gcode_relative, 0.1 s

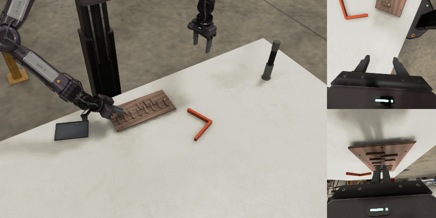R 395 -98 55, 3 73 -68, -100 4 -1, 6. L 390 329 253, 0 0 -100, -98 -17 0, 68. Base. Camera 1350 -430 1148, -59 34 -74, 50 86 0

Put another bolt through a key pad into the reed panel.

T1 G91 G1 X0.0 Y0.5 Z-2.5 A0.0 B0.0 C0.0 S0.0
T2 G91 G1 X-0.3 Y-0.1 Z0.1
